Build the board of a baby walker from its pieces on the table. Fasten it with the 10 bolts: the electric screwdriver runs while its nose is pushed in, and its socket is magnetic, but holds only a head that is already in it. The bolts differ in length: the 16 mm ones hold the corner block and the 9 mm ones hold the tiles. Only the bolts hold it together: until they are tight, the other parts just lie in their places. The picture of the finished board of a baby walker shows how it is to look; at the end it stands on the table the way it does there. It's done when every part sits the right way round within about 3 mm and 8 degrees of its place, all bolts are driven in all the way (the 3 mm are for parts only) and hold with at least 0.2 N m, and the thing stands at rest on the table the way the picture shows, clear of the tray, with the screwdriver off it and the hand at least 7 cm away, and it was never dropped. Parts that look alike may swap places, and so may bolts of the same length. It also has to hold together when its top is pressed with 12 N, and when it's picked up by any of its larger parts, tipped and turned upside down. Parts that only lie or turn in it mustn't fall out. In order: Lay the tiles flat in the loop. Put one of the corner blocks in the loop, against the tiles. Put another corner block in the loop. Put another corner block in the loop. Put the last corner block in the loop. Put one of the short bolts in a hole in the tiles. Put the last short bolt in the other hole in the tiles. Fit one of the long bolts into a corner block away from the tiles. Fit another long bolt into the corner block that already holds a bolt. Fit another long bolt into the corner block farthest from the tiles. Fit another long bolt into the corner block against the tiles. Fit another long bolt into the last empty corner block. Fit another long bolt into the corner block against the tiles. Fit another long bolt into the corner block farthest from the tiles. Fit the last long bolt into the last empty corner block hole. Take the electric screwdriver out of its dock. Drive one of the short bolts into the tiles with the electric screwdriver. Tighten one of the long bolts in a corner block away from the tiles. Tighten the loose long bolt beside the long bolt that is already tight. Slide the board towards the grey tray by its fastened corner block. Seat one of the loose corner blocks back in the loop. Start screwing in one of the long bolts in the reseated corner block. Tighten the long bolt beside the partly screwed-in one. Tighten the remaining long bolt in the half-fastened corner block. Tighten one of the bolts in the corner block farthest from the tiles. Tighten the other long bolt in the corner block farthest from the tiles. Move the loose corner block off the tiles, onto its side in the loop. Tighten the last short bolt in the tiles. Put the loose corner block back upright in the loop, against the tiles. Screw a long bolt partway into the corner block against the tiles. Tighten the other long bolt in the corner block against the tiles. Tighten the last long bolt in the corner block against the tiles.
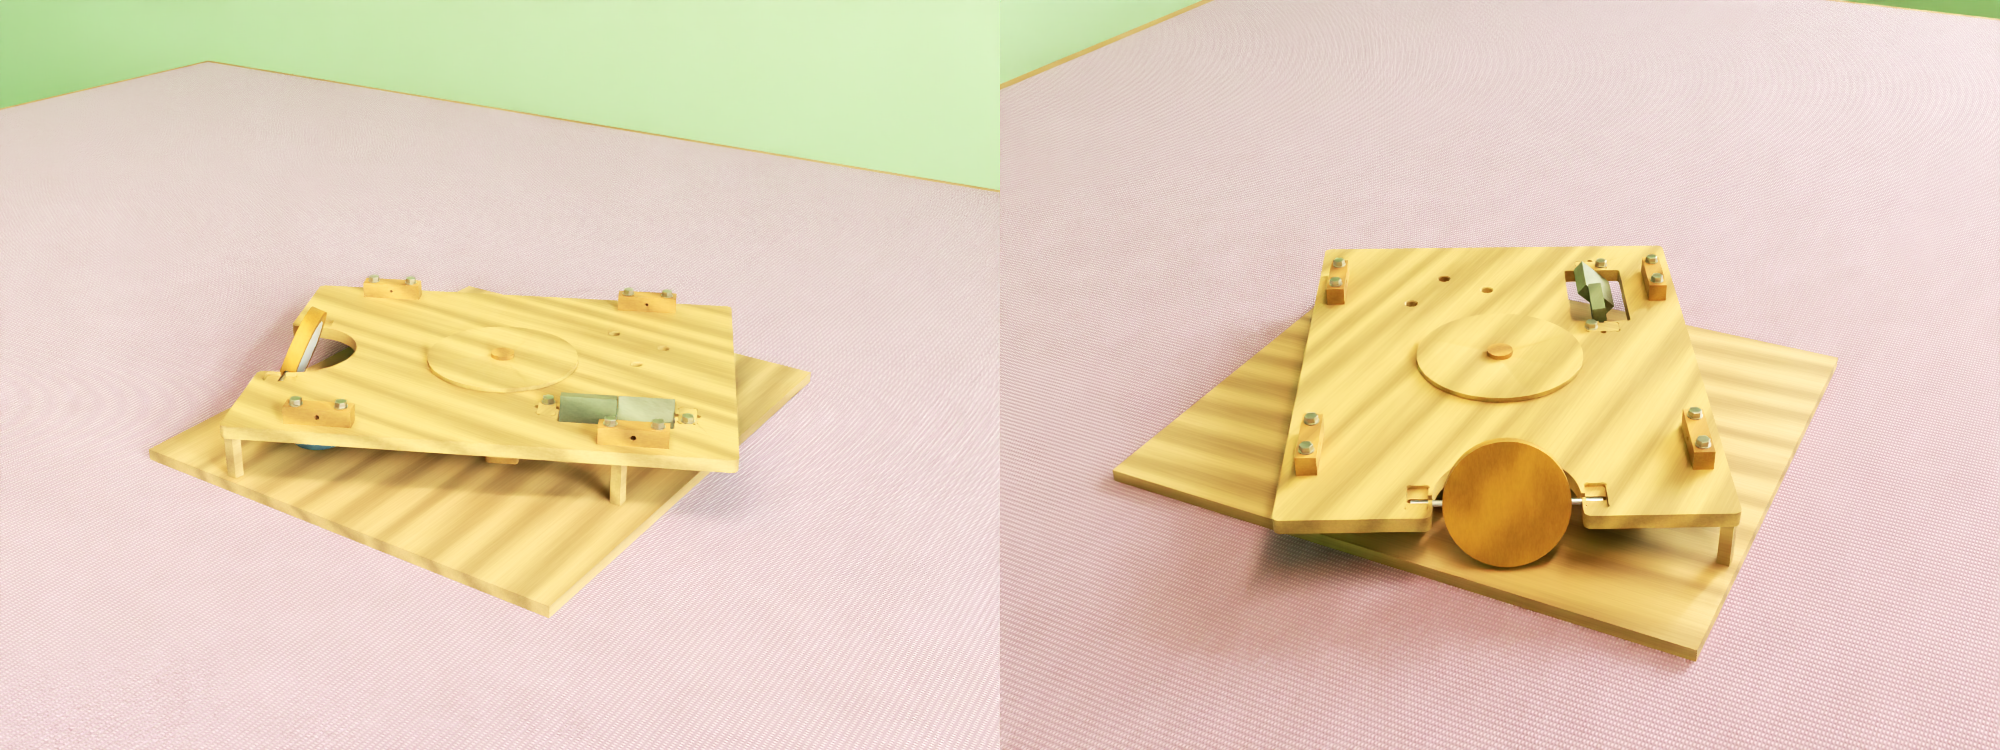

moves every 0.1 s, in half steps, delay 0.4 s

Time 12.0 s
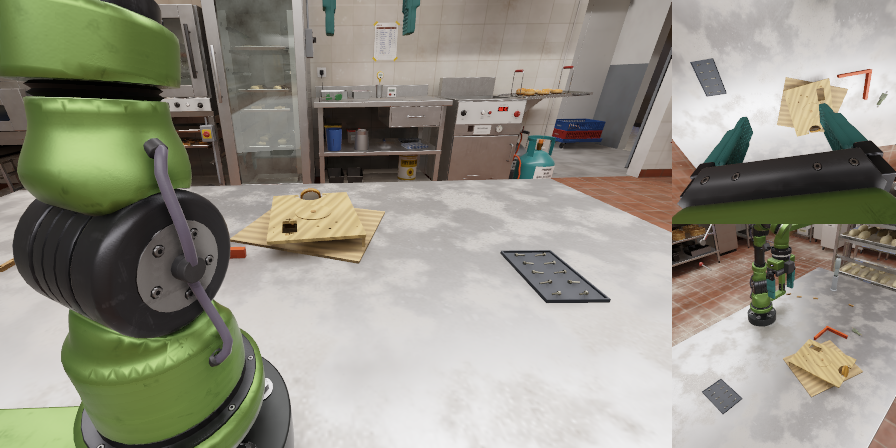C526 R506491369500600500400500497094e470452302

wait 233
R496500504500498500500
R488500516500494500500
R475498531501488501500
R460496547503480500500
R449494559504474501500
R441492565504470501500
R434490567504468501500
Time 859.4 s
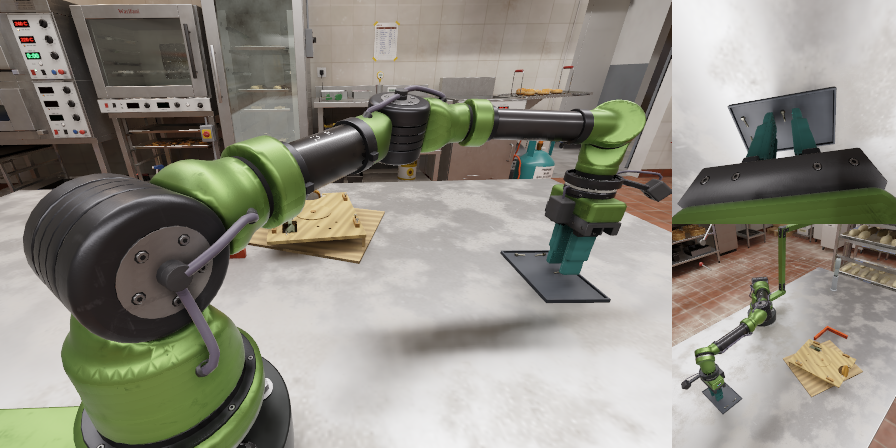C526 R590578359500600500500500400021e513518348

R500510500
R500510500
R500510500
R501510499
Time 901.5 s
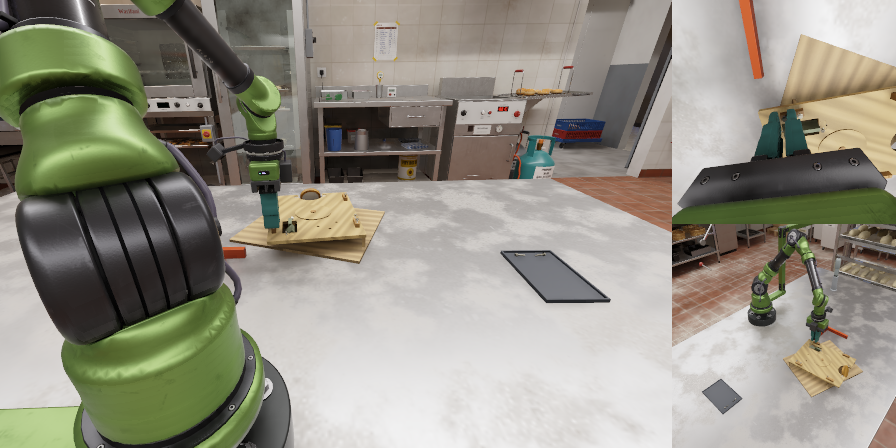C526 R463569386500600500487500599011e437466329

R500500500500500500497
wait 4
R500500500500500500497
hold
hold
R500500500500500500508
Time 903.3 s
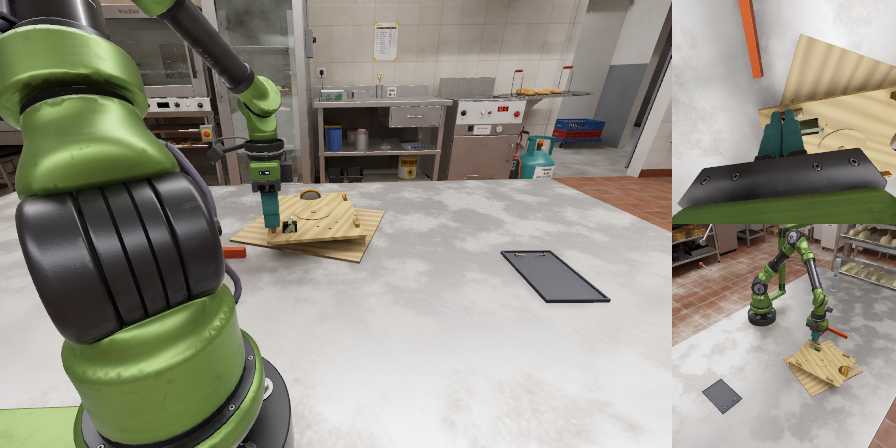C526 R463569386500600500487500599006e437466329

hold
R500500500500500500515
R500500500500500500504
hold
hold
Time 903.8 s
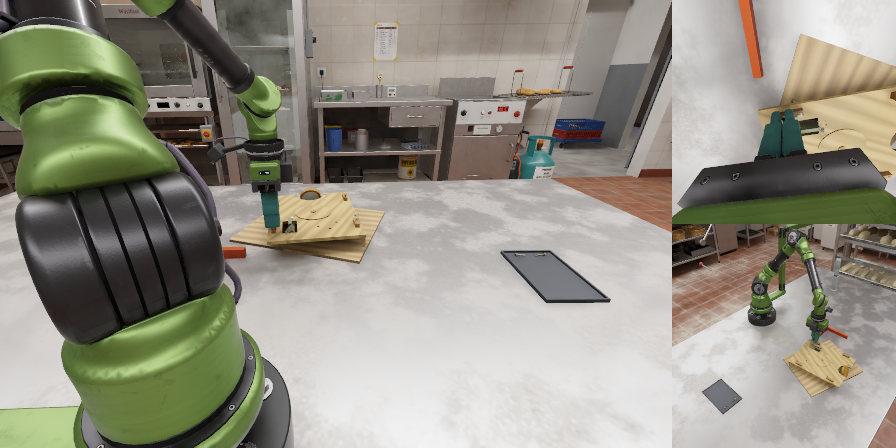C526 R463569386500600500487500599006e437466329

hold
hold
hold
hold
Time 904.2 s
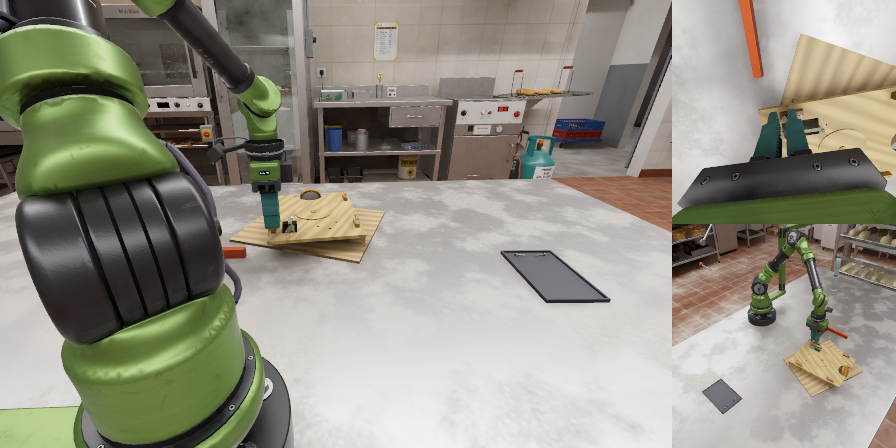C526 R463569386500600500487500599010e437466329

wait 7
R500498500
hold
hold
hold
hold
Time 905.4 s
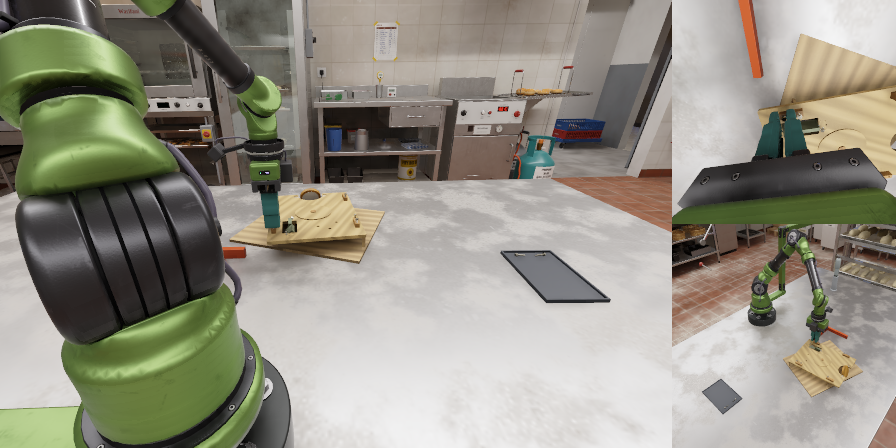C526 R463569386500600500487500599010e437466329

hold
hold
R499502499
hold
R499500499
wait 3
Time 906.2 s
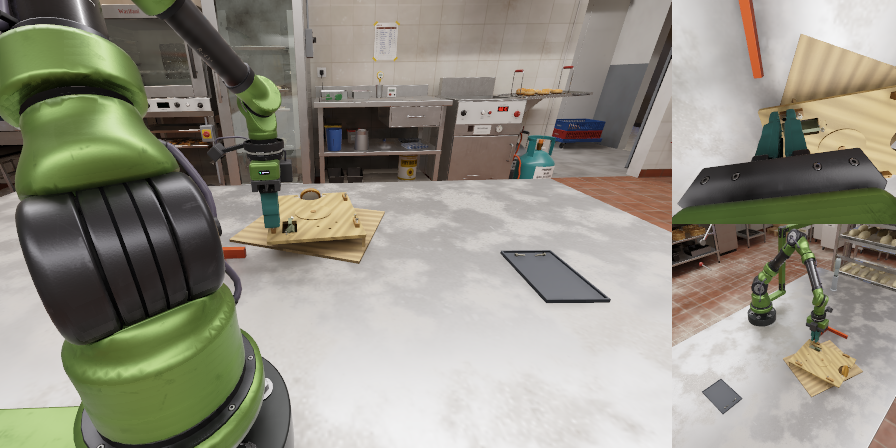C526 R463569386500600500487500599010e437466329

hold
R500500500500500500497
R500500500500500500508
hold
R500500500500500500497
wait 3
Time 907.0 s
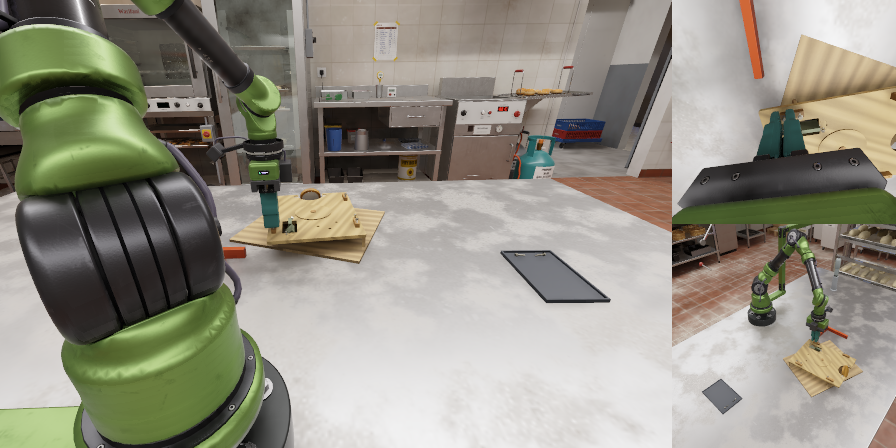C526 R463569386500600500487500599005e437466328

hold
hold
R500500500500500500508
hold
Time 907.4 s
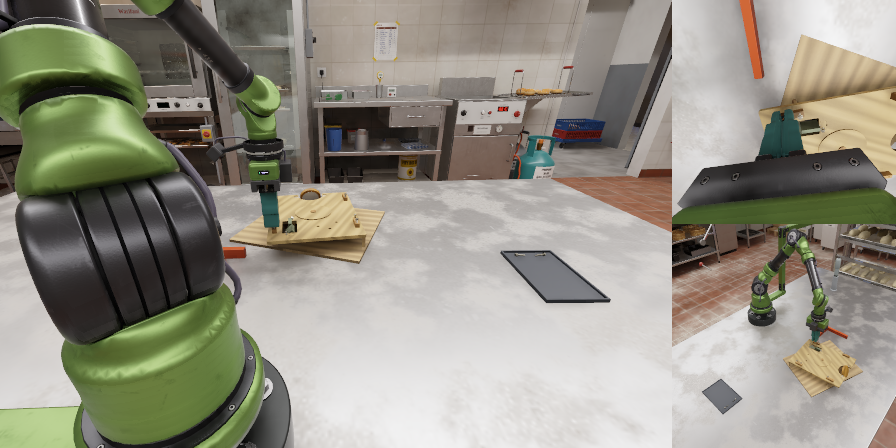C526 R463569386500600500487500599005e437466328

hold
hold
hold
hold
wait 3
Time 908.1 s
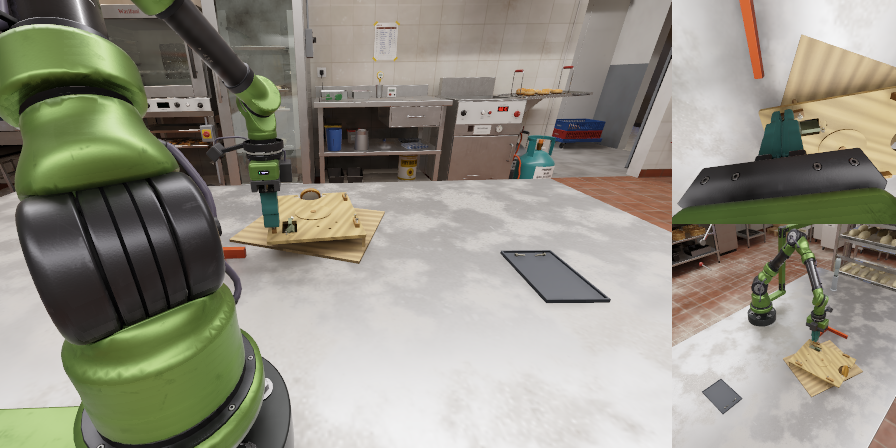C526 R463569386500600500487500599005e437466328

hold
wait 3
R501502501
R503502500500490500500
R503502500500468500500
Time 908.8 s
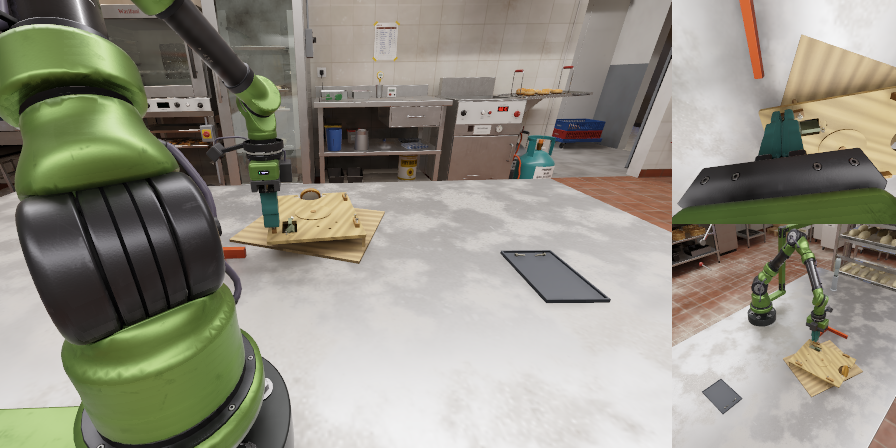C526 R463569386500600500487500599005e437466328

R501502501500442500500
R501502501501414499500
R500502500501396499500
R499504499500390500500
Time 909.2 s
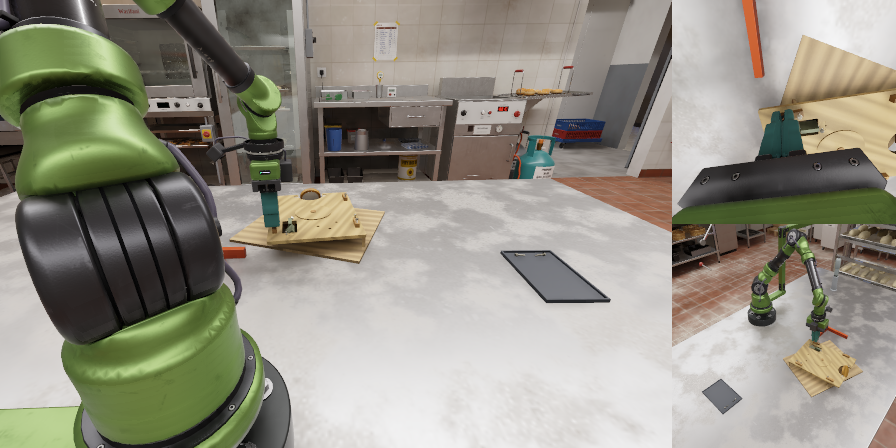C526 R463569386500600500481500598005e437466328

R499504499500390500500
R499502499500390500500e524494500
R499502499500390500500
R499502499500390500500
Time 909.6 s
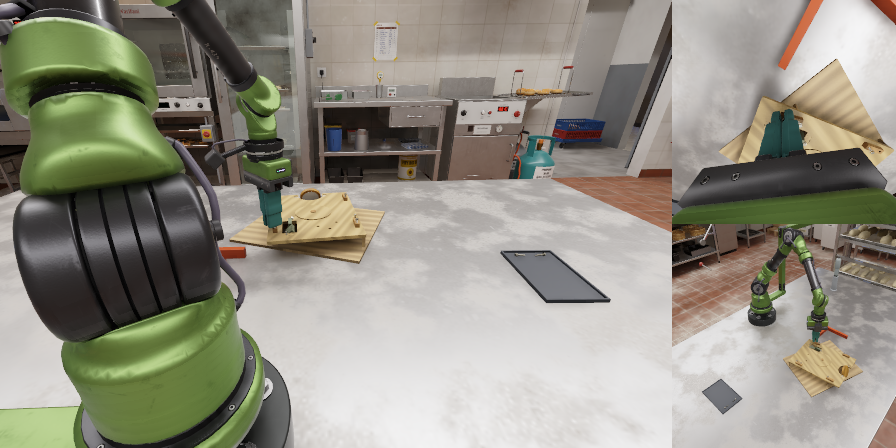C526 R463569386500600500426500567005e443464328

R500502500500390500500
R500504500499390501500
R499504501499390501500
R499504501500390500500
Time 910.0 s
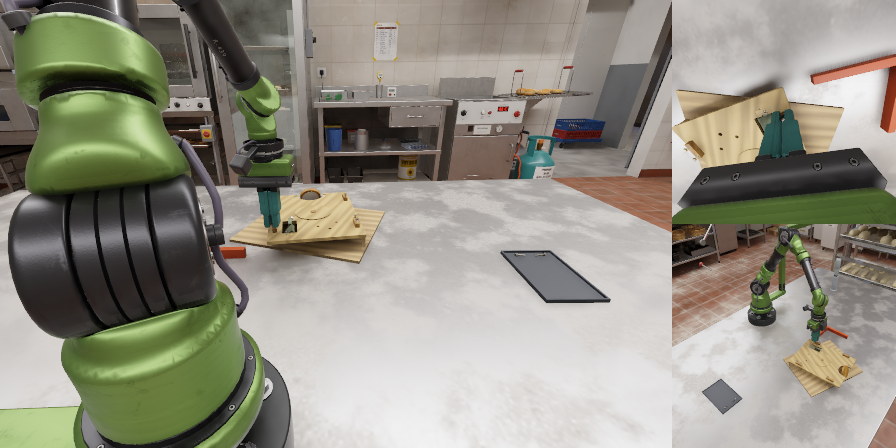C526 R463569386500600500400500493005e449462327

R496504502500400500500
R496504499500422500500
R499502499500448500514
R499502499499476501507
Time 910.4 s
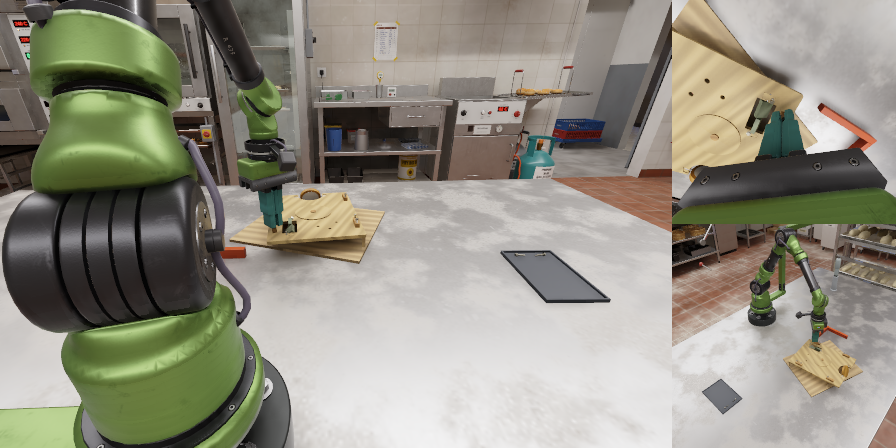C526 R463569386500600500436500423005e455461328

hold
hold
R501502499
hold
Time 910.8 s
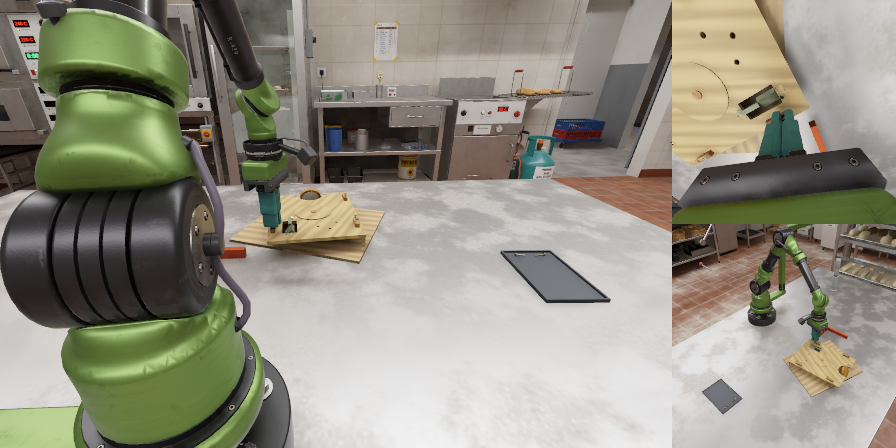C526 R463569386501600500481500402005e459460327

R501498501
R501492501
R500492500500490500500
R500494500500470500500
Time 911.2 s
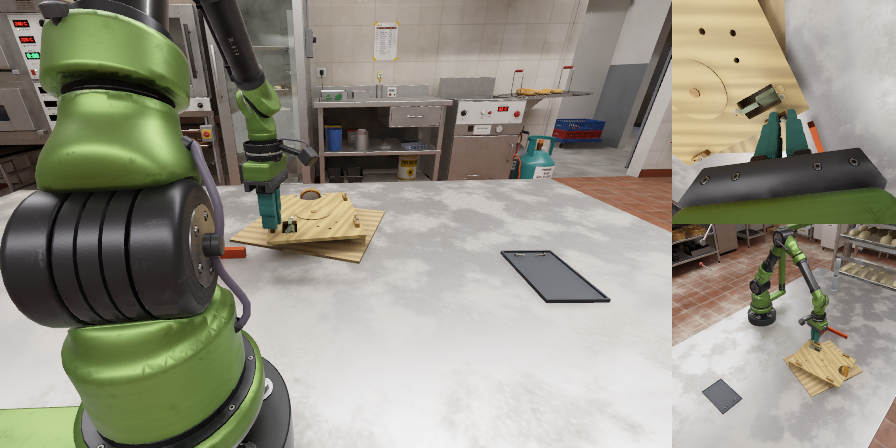C526 R463570386500600499482499402012e459461328

R500498500500444500500
R500500500501416501500
R500502500500400500500e511500499
R500500500500394500500
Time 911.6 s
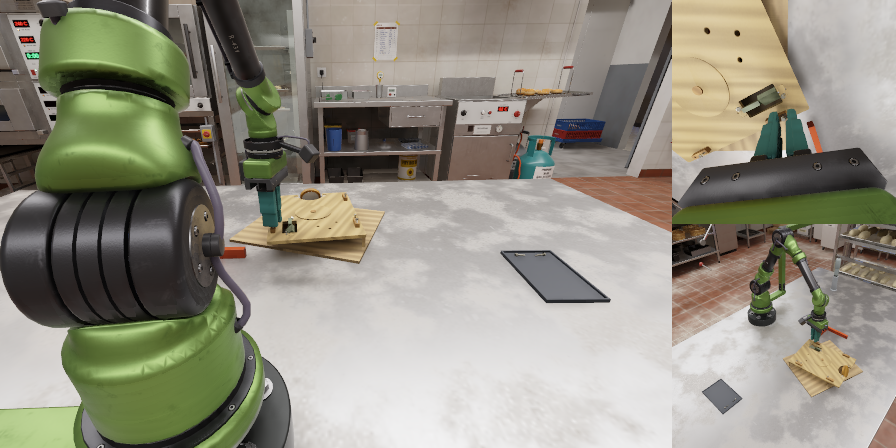C526 R463568386500600499487499401012e459460327

R499500501500394500500
R499500501500394500500
R497500500500404500500
R499500499500428500500e530502500
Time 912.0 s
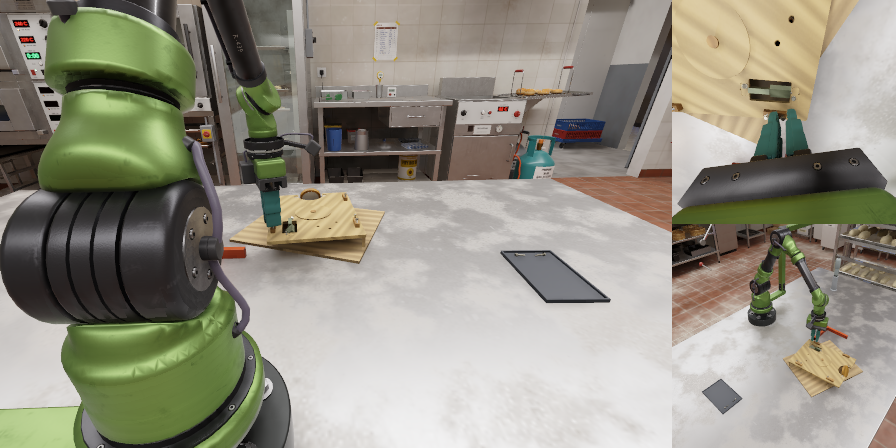C526 R463568386500600500548500412012e462460327

R500502500500450500500e550506502
R501504501500474500500
R501506501e523504502
hold
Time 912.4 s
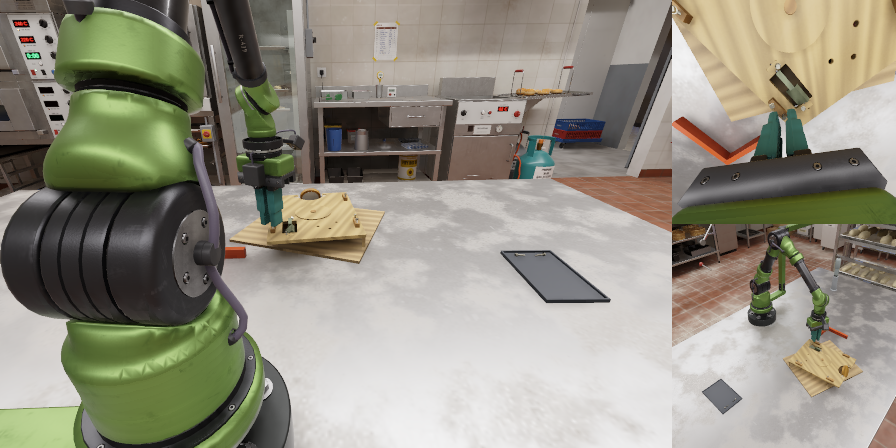C526 R463568386500600500594500466012e466460327

hold
hold
hold
hold
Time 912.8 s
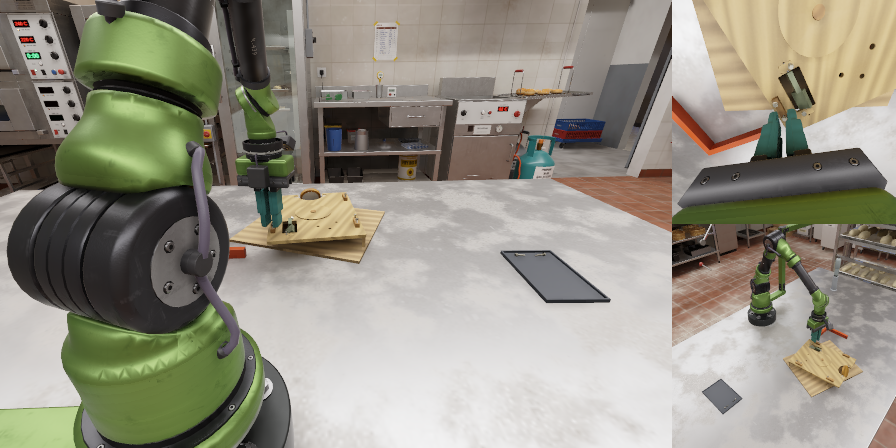C526 R463569386500600500598500482012e473461328

R500500500500500500497
hold
R500500500500500500508
hold
R500500500500500500497
R500500500500500500497
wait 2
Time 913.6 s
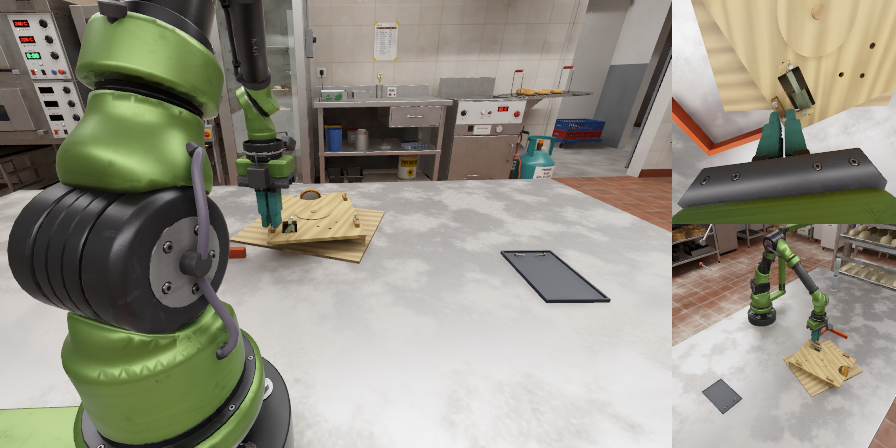C526 R463569386500600500598500482010e473461328

hold
hold
hold
hold
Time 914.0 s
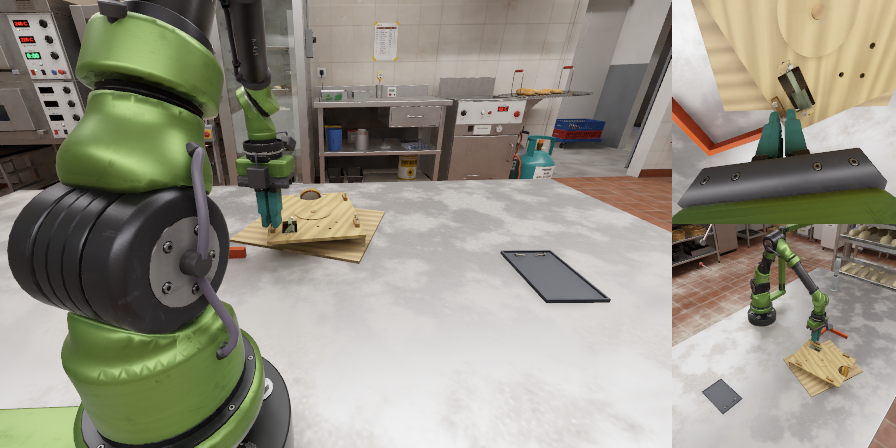C526 R463569386500600500598500482007e473461328

hold
hold
hold
hold
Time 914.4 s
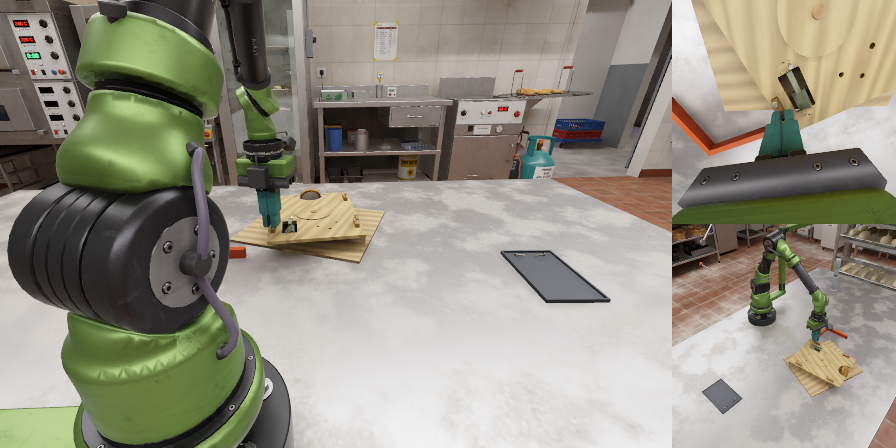C526 R463569386500600500598500482005e473461328

hold
R500502500500500500497
hold
R500502500500506500500e510502501
